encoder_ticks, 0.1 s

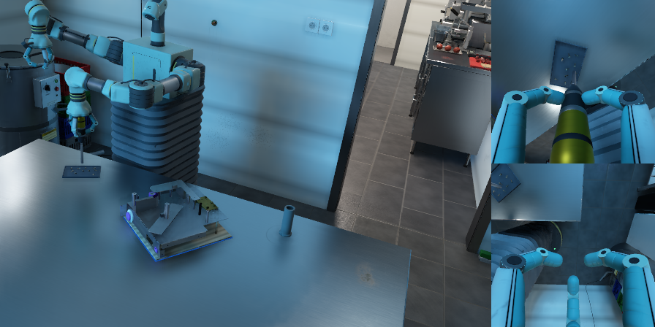R joints 119 70 -87 117 -125 146 -77, 356 -371 348, 0 0 -100, -34 -94 0, 36, tips 0 -26 133, 23 13 133, -22 13 133. L joints 90 7 -88 92 -128 115 -48, 463 -35 167, -2 3 -100, -9 -100 -3, 28, tips 0 22 132, 19 -11 132, -19 -11 132. Torso joints 333. Base. Camera 1734 1353 1025, -80 -39 -46, -49 86 11
3405,2847,1055,3377,628,3710,1169,36,0,-26,133,23,13,133,-22,13,133,3070,2132,1045,3095,597,3354,1497,28,0,22,132,19,-11,132,-19,-11,132,333,0,0,2048

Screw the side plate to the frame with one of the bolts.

3405,2848,1055,3377,628,3710,1169,36,0,-26,133,23,14,133,-22,13,133,3065,2127,1042,3086,595,3349,1494,13,0,7,120,-5,2,112,3,0,117,333,0,0,2048
